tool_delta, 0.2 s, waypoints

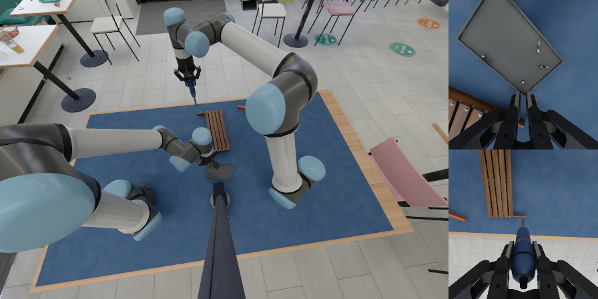R -180 563 666, 0 100 0, -98 0 -18, 30. L -89 797 306, 0 100 0, -77 0 -64, 9. Camera 843, 0 90 43, 100 0 0

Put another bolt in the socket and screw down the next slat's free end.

R500500499500500500470 L502501501500500501505
